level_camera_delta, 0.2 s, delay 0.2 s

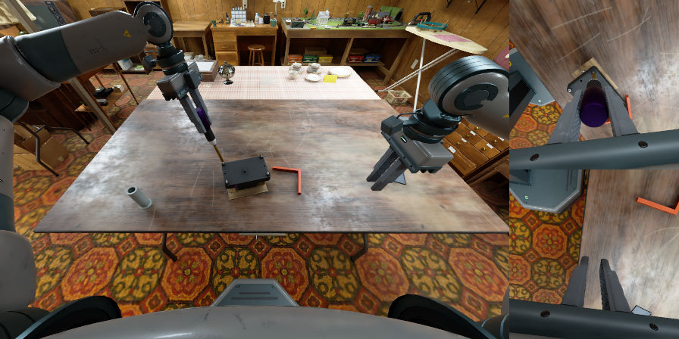R 331 381 271, -1 100 -1, 0 1 100, 19. L -164 334 467, 23 97 -6, 27 0 96, 34. Base. Head 0 50. Camera 1390, 0 77 64, 100 0 0

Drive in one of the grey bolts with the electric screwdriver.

R500500500 L501506500500500500467 B500500500 E500500
